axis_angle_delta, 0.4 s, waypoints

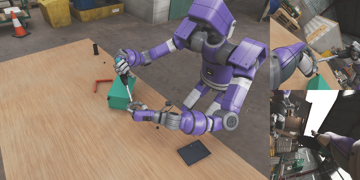R 672 -116 366, 91 40 -8, -30 79 54, 0, tips 65 96 78, 21 36 85, 5 31 77, -12 23 57. L 635 -46 218, -9 -99 -6, -100 9 0, 0, tips 18 -39 106, 20 -52 108, 6 -45 63, -10 -43 56. Base. Camera 998 475 845, -45 -61 -65, -80 60 0

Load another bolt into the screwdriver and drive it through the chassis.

right position: -0.1 0.2 -0.2; rotation: -0.36 0.93 -0.01 0.3; thumb: -0.1 -0.1 0.1; index: 0.0 0.0 -0.9; middle: 0.0 0.2 -0.8; ring: 0.0 0.5 -0.6
left position: 0.0 0.0 0.0; rotation: 0.97 0.18 -0.18 0.1; thumb: 0.0 -0.5 -0.3; index: 0.1 0.4 -0.2; middle: 0.0 0.0 0.0; ring: 0.0 0.0 0.0
base: 0.0 0.0 0.0
